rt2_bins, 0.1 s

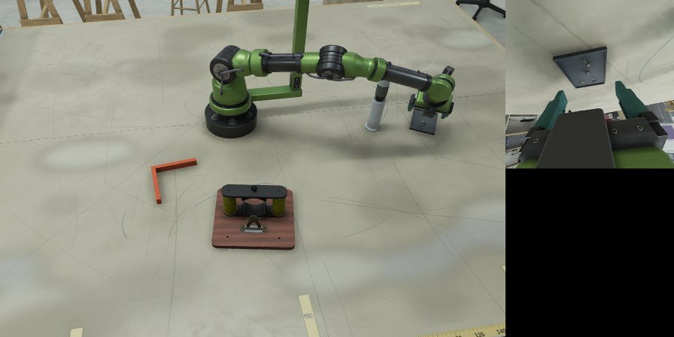R 101 623 811, -52 31 -79, -51 -86 0, 93. Camera 1078 -95 1652, -69 11 -72, 15 99 0

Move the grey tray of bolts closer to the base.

0 128 129 125 128 128 128 3
